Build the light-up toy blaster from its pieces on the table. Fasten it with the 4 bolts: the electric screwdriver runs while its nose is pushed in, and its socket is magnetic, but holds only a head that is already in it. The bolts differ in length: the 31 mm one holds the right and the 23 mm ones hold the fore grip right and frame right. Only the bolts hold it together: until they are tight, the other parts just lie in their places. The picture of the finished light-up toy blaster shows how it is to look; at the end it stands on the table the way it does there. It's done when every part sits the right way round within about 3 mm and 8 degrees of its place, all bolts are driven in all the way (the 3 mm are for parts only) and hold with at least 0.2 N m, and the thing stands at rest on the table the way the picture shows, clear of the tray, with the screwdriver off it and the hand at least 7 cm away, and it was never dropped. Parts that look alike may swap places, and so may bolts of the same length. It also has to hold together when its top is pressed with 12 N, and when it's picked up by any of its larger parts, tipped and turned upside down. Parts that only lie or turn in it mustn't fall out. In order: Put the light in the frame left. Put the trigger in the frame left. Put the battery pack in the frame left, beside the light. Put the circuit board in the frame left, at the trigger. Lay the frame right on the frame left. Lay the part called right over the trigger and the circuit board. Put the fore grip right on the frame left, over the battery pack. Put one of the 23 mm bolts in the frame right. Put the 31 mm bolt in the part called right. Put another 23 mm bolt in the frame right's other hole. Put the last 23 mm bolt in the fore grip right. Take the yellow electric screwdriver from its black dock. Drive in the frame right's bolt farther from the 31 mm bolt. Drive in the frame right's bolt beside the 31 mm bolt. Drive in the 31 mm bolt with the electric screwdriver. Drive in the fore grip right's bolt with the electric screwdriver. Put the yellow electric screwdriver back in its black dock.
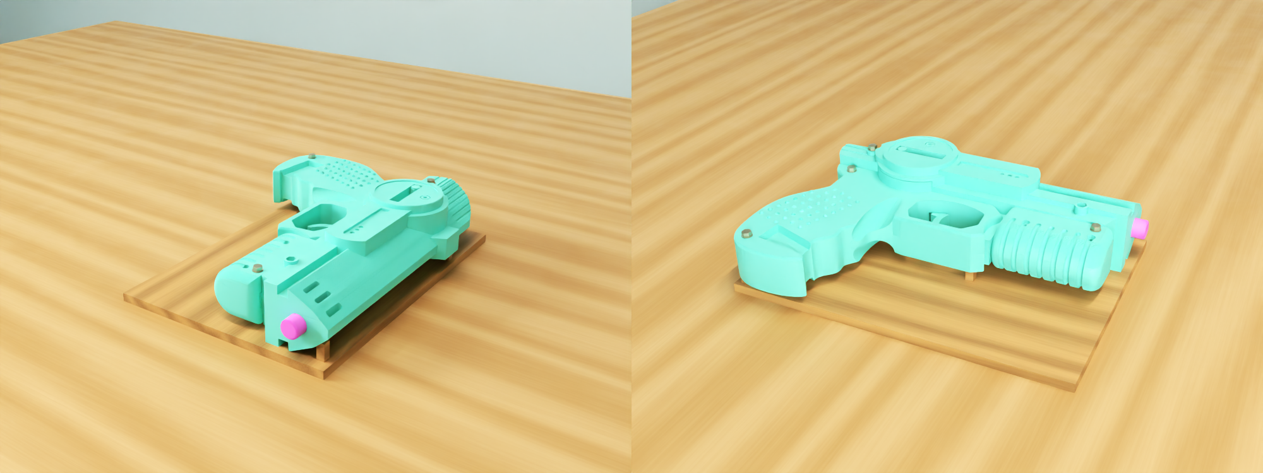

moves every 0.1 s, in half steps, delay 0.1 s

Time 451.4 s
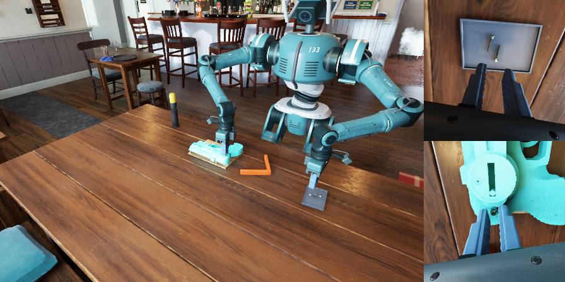C531 R514659486496600500541502591013e493576553 L593663430500600501437501422022e666594445

R498498501
R498494501
R500480500
R502464499
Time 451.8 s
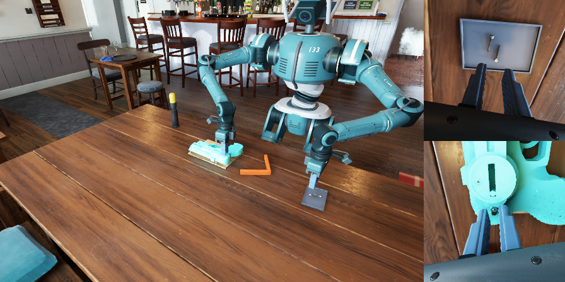C531 R513658486496600500541502591013e493576553 L593663430500600501437501422022e666594445

R500454500
R500450500
R500458500
R500468500
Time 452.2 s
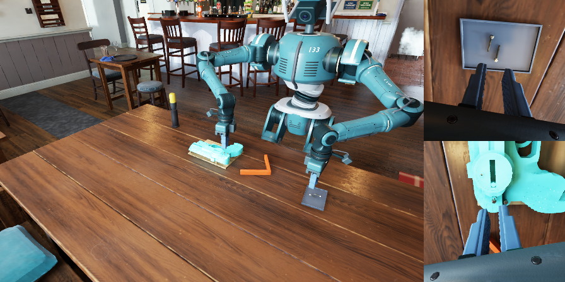C531 R514648486496600500541502591013e492572554 L593663430500600501437501422022e666594445

R500482500
hold
hold
hold
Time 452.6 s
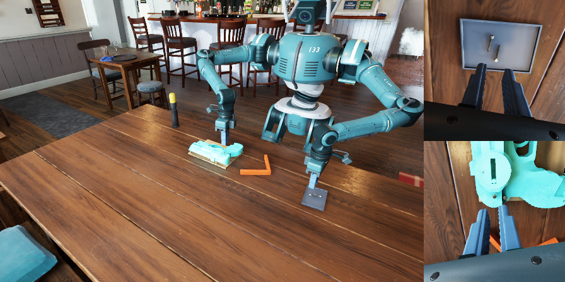C531 R514645486496600500541502591013e492570555 L593663430500600501437501422022e666594445

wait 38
L500502500500500500478
L500506500
L500514500
L500524500
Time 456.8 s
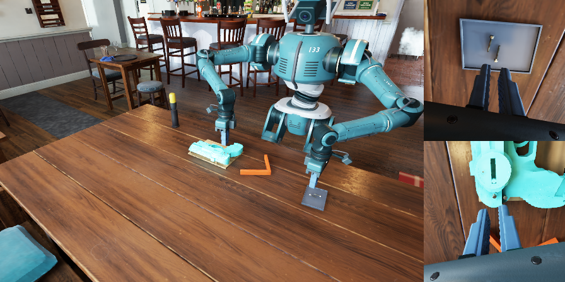C531 R514645486496600500541502591013e492570555 L593663430500600501437501422008e666594445

L500532500
L500534500
L500530500
L502520499
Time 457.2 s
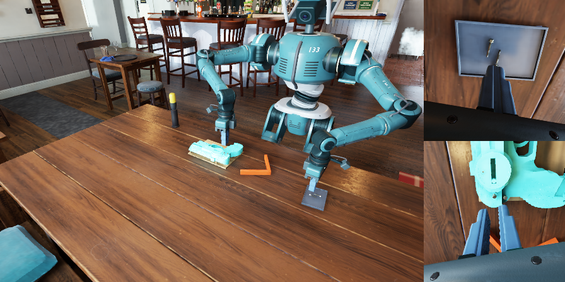C531 R514645486496600500541502591013e492570555 L593669430500600502437501422000e665596445

L500510500
L500504500
L500502500
hold
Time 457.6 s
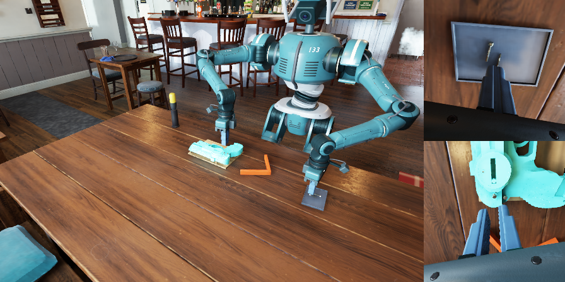C531 R514645486496600500541502591013e492570555 L593672430500600501437501422000e664597446

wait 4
L500502500
L500504500
L500506500
L500506500
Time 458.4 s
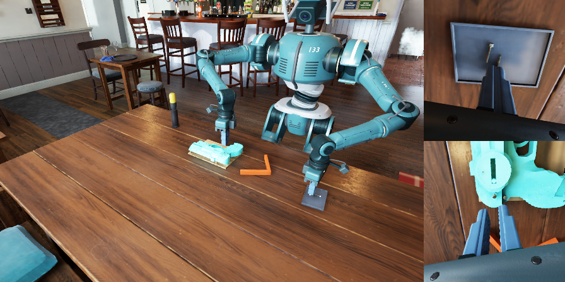C531 R514645486496600500541502591013e492570555 L593673430500600501437501422000e664597446

L500506500
L500504500
L500500500
hold
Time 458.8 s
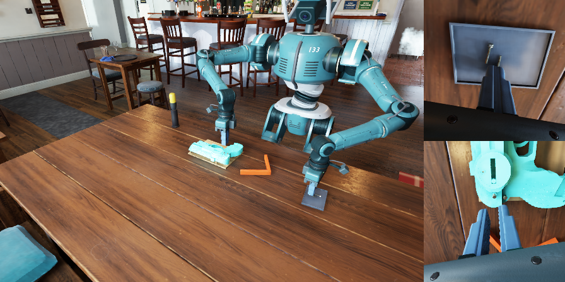C531 R514645486496600500541502591013e492570555 L593673429500600501437501422000e664598446

hold
hold
hold
hold
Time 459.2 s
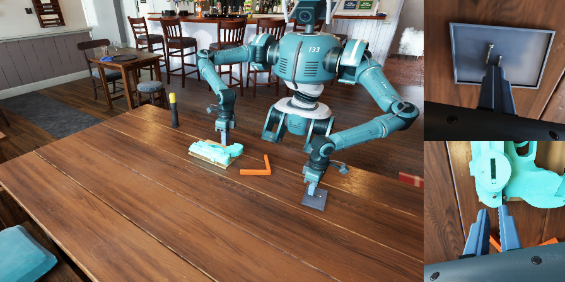C531 R514645486496600500541502591013e492570555 L593673430500600501437501422000e664598446

hold
hold
L500502500
L496504499
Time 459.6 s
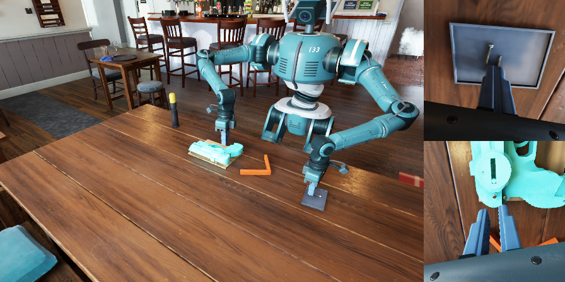C531 R514645486496600500541502591013e492570555 L593673429500600501437501422000e664598446

L491504498
L489504497
L491504496
L491504496500498500500
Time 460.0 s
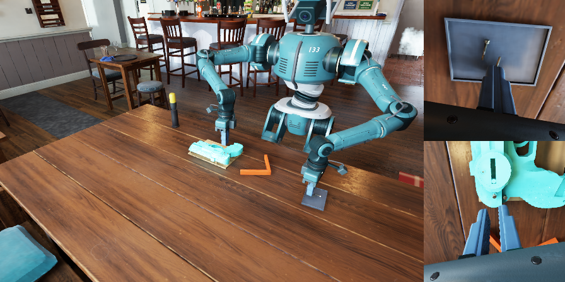C531 R514645486496600500541502591013e492570555 L591673429500600501437501422000e663598446

L491504496
L492504500500500500500
L496504501
hold
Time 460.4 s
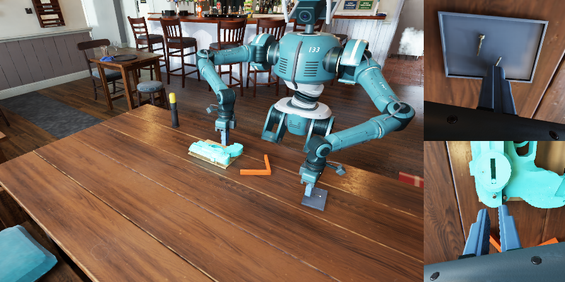C531 R514645486496600500541502591013e492570555 L589673428500600501438501422000e661598446

hold
hold
L500502500
L500500500
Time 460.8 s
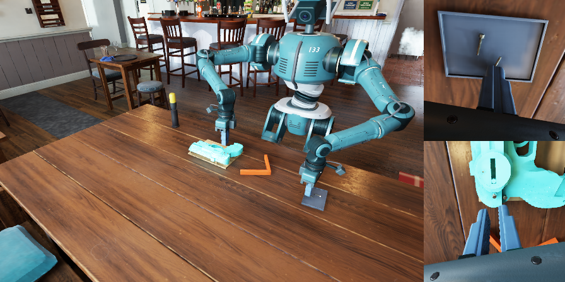C531 R514645486496600500541502591013e492570555 L589673428500600501438501422000e661598446

L504492499
L509480495500500500530
L512470492
L512468491
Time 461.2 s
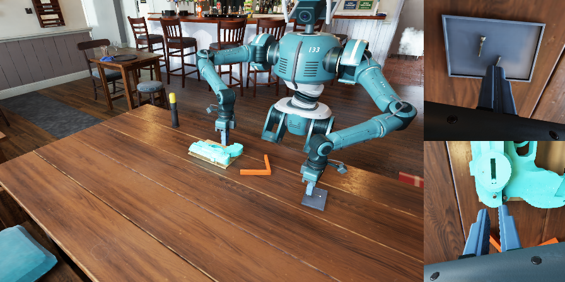C531 R514645486496600500541502591013e492570555 L591670428500600501438501422003e662597446

L514472492
L513478494
L507486496
hold
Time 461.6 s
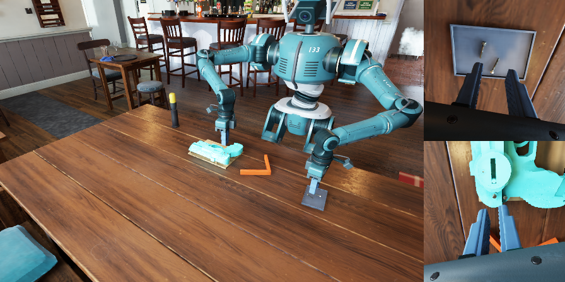C531 R514645486496600500541502591013e492570555 L593665426500600501438501422030e665595445

L499498498
hold
L500500500
hold
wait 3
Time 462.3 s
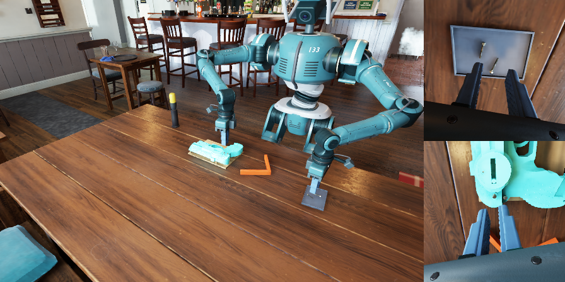C531 R514645486496600500541502591013e492570555 L593665426500600501438501422030e665594445

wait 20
L500500500498500501479
L500502500498502501500
L500506500500506500500
L499512498500512500500
L499516496500518500500
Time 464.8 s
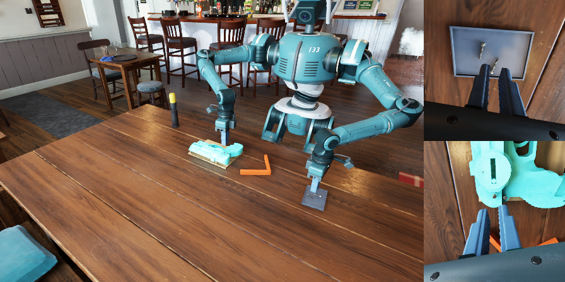C531 R514645486496600500541502591013e492570555 L593665426500600501436500423009e665594445

L499522496500520500500
L499526498500520500500
L499526498499516498500
L498520499500512500500
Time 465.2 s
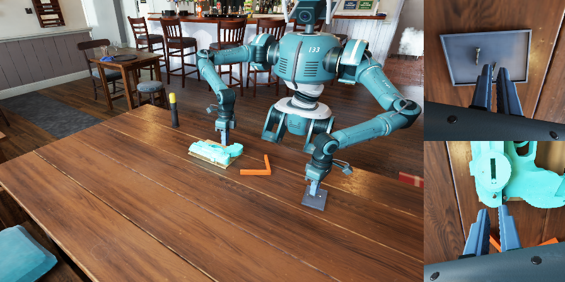C531 R514645486496600500541502591013e492570555 L593669425500600501426500432008e664596445

L498514499
L500510500500502500500
hold
hold
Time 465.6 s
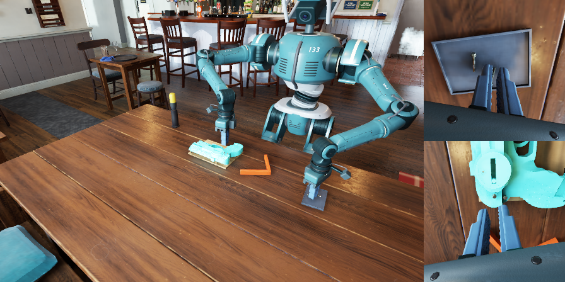C531 R514645486496600500541502591013e492570555 L593673425500600501423500437008e663597445

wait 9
L500502500
L500504500500502500500
L501506502
L501506502
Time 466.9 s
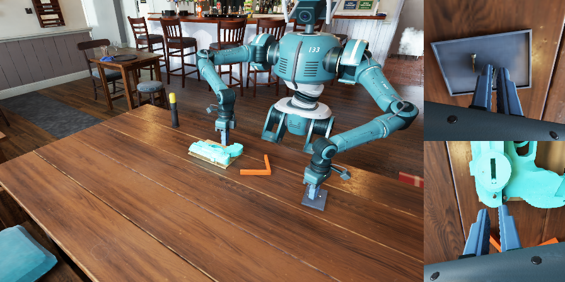C531 R514645486496600500541502591013e492570555 L593673425500600501422500437008e663597446

L502506499
L502506499
L500506500
L500506500
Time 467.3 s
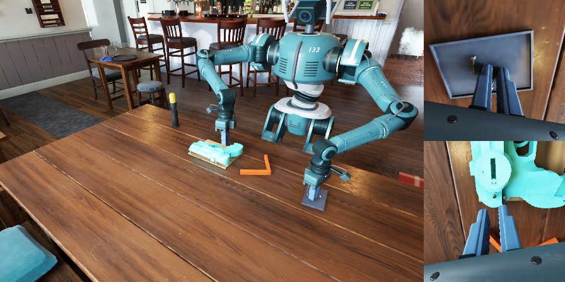C531 R514645486496600500541502591013e492570555 L593675425500600501422500437008e663597446

L500506500
L500500500
hold
hold
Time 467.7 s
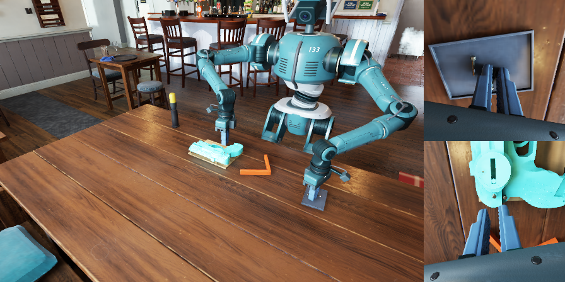C531 R514645486496600500541502591013e492570555 L593675425500600501422500437008e663598446

hold
hold
hold
L500500500500500500492
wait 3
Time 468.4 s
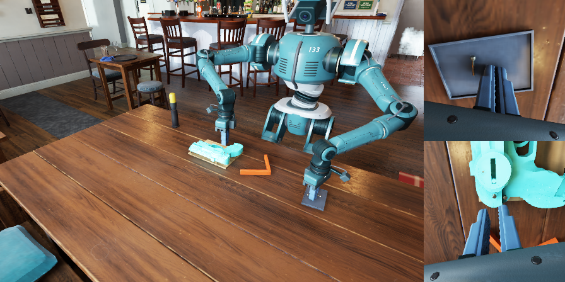C531 R514645486496600500541502591013e492570555 L593675425500600501422500437002e663598446

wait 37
R502498499500500500511 L500498500
R510494497497500497500 L500492500
R521488494494498493500 L500482500
R539480491490496486500 L499470502501500502500
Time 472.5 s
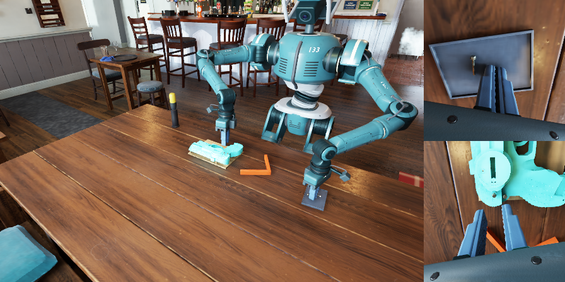C531 R515644485497600499541502591024e492570555 L593674425500600501422501437002e663597446

R557472487487494481500 L494458508503500503500
R572464483483494476500 L487452520508498508500
R580458481480494472500 L478454533514496513500
R584454479478492471500 L469460546519494518500
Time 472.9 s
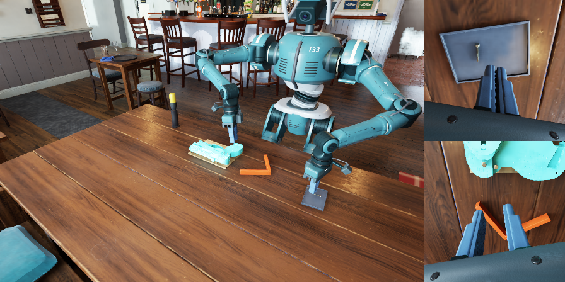C531 R525639483510599490538506592024e491570557 L592666427497600503422500437002e665595445

R585454479478492471500 L459466557524494520500
R584456479478492473500 L457472561527494524500
R581462478479494475500 L455472564528492526500
R573476478484494478500 L455470564528492526500
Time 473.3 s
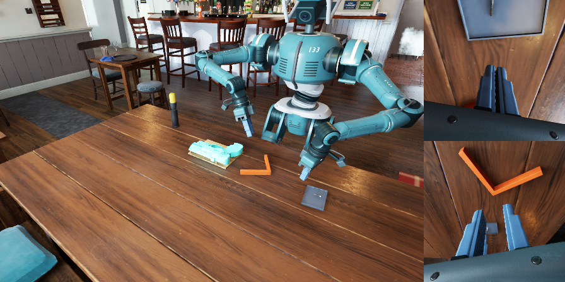C531 R543630479530592476535513593024e490572559 L584658439482597518425499434002e667595445

R563492479487496481500e507514486 L455470564529494523500
R547510481491498488500 L455470564529494523500
R531520485494498493500 L456468566529494523500
R518520489 L455468564529494523500
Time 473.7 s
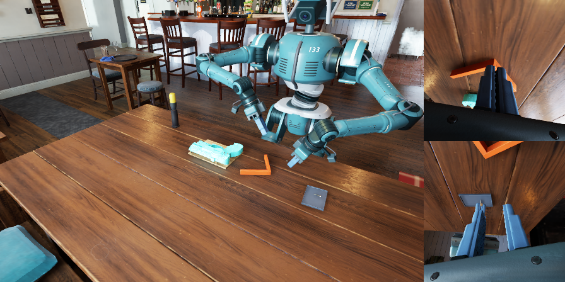C531 R556627475542585468534518592024e492575556 L574652452465586536429500430002e668598447

R511514493 L457468561529494523500
R503508497 L463472554526494520500
L468476544521496517500
R500500500 L478484533514498513500
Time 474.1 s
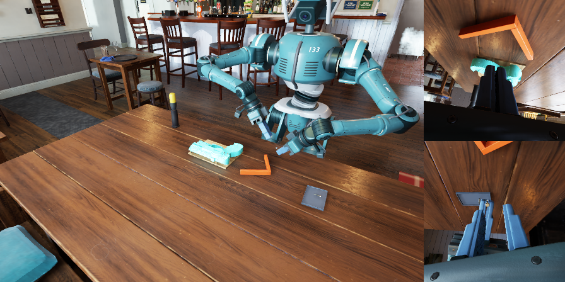C531 R559631473544584467534518592024e493578554 L565644465450571550432504427002e668603449

L487492520508498508500
L494496508
hold
L500500500
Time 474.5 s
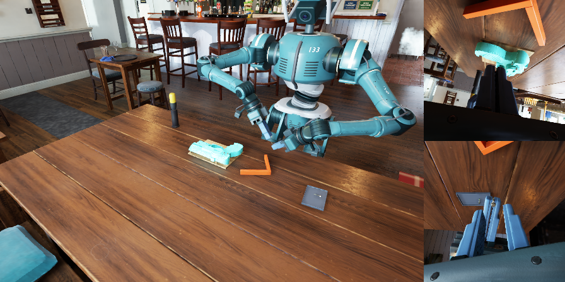C531 R559631473544584467534518592024e493578554 L562642470445564554433505426002e667605450

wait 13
R500502500500500500490
R503506497
R507510494498502501500
R512516492498502499500
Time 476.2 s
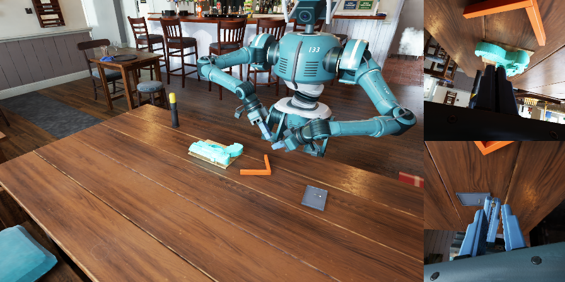C531 R559631473544584467534518592015e493578553 L562642470445564554433505426002e667605450

R514520492498502499500
R512520491
R509516494498500501500
R505510495
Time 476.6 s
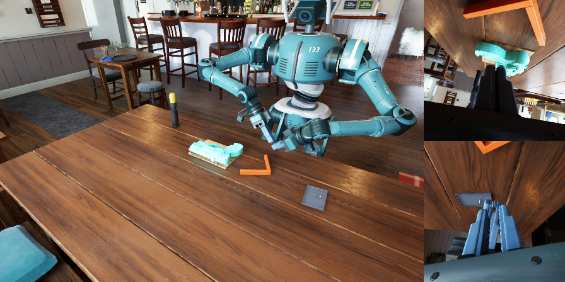C531 R561635471544583465535520591014e494580551 L562642470445564554433505426002e667605450

hold
hold
R498500501500500500486
hold
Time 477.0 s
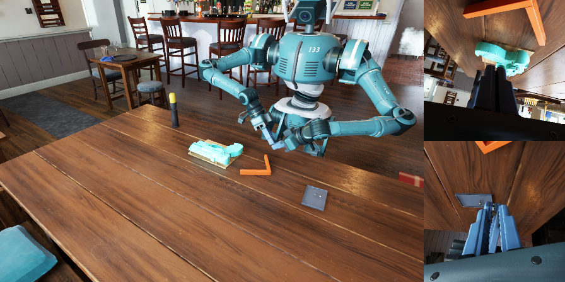C531 R562636470543583465535520591014e495581551 L562642470445564554433505426002e667605450

R500500500
hold
hold
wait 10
L500500500500500500515
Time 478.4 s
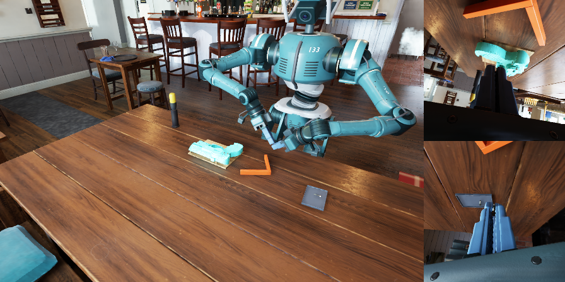C531 R562636470543583465535520591006e495581551 L562642470445564554433505426002e668605450

L500500500500500500510
hold
hold
L501498498
L507492494
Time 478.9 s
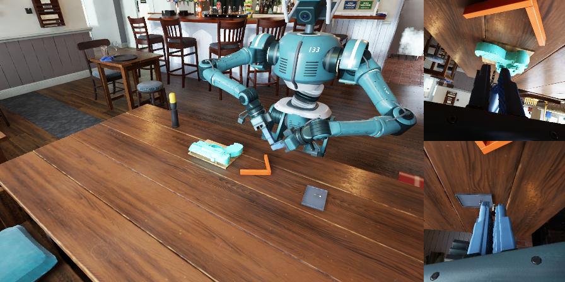C531 R562636470544583465535520591006e495581551 L562642470445564554433505426012e668605450

L515482486
R499500502 L525474477
R494504508503500503500 L532474466497500497510
R487508520505498509500 L539482460492502492500
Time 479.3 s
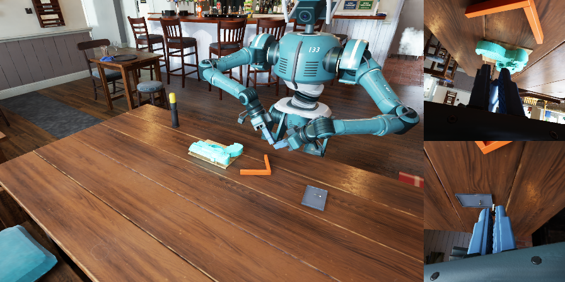C531 R562636471544583465535520591006e495581551 L565639467445564554433505426012e670603450

R476510533508494514500 L540500456486502487500
R466514549512492520500 L541520454480500480500
R457518561515492525500 L541534454477500477500
R452520569516490529500 L539542454474502474500
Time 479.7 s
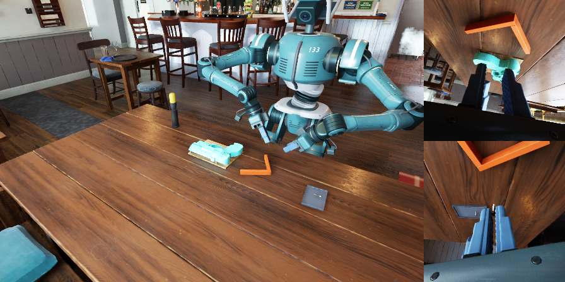C531 R557638477536589471530518594006e493578553 L573638458452573548433504426022e674598448

R450522569519488530500 L539546452474502474500
R451522571519488530500e492472515 L541546452474500474500
R449522572520488530500 L543546451472500472500e496486493
R448522570520490528500 L541544454472502472500
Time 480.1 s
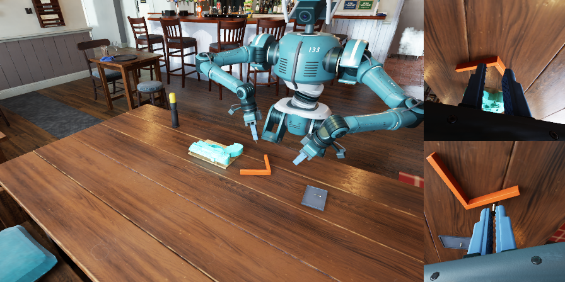C531 R547643492518597484519512597006e491573558 L582648448467588533433503426022e674596447

R453526563519490524500 L539540452472502474500
R463534554516492521500 L541544454474502474500
R473532536510494516500 L539538454474502474500
R483532523507496511500 L535534460477500477500
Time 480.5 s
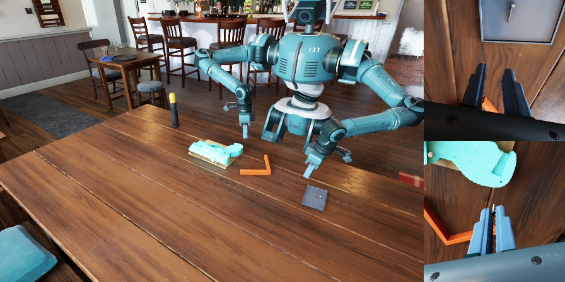C531 R538648505501600498511502599006e490570561 L591658438486598515432501426022e672594446

R492526510 L527526468483500482500
R499518502 L517518479489500489500
R500510500 L509510489492500494500
R500506500 L505504497
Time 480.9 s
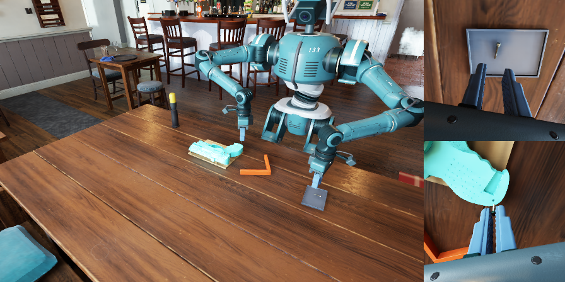C531 R535654508497600501509499600006e490572561 L597664431499600502432501426022e670594445

hold
hold
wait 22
R500504500
R499508498
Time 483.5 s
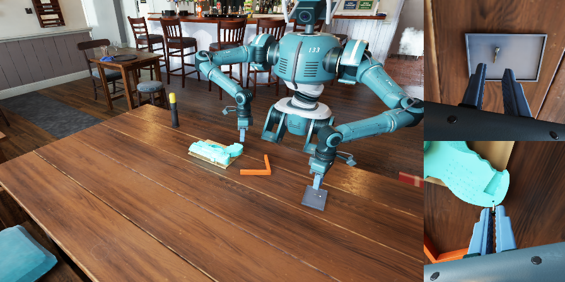C531 R535654508497600501509500600006e490573561 L598664430500600501432500426022e670594446

R499510498
R500508500
R500508500
R500508500
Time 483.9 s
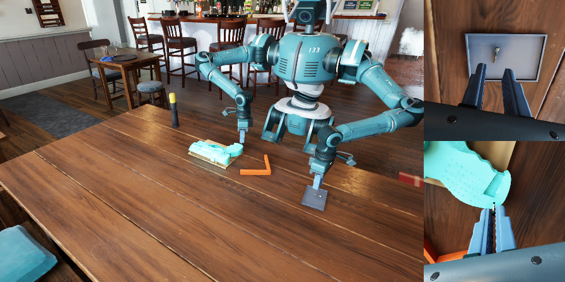C531 R535656508497600501509500600006e490574560 L597664430500600501432500426022e670594446

R500508500
R498508501
R500500500
hold
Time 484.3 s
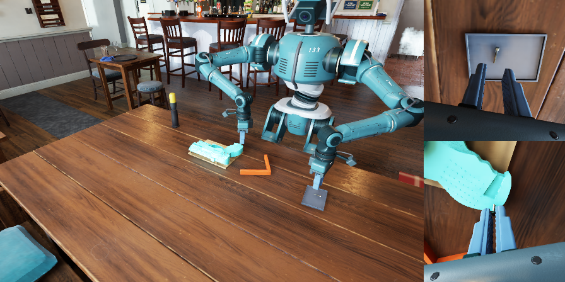C531 R535658508497600501509500600006e490575560 L598664430500600501432500426022e670594446

hold
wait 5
R499502502
hold
R499504502
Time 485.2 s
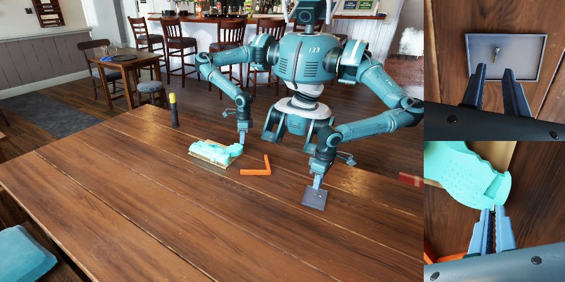C531 R535657508497600501509500600006e490574560 L598664430500600501432500426022e670594446

hold
R499504502
hold
R500502500
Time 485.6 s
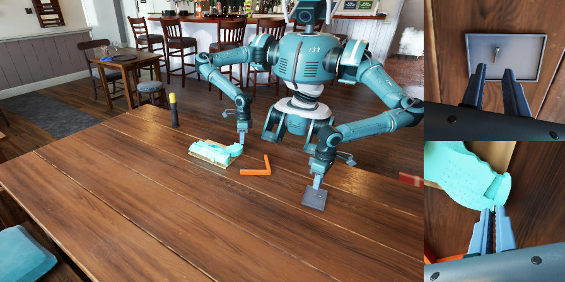C531 R535658508497600501509500600006e490575560 L598664430500600501432500426022e670594446

R499502498
hold
hold
R499500498498500501500
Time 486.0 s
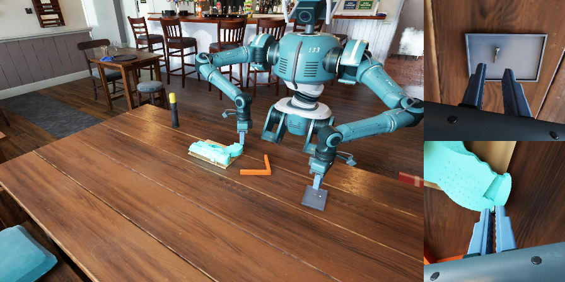C531 R535658508497600501509499600006e490575560 L598664430500600501432500426022e670594446

hold
R500500500
hold
hold
R500502500
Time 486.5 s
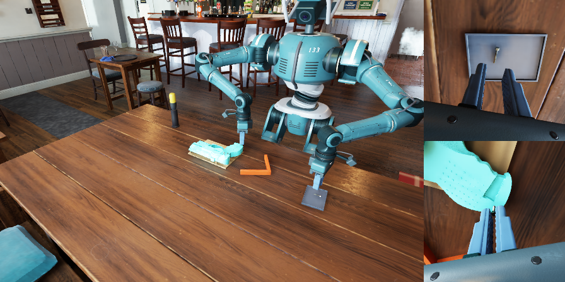C531 R535658508497600500509500600006e490575560 L598664430500600501432500426022e670594446

R500504500
R500506500
R500506500
R500508500
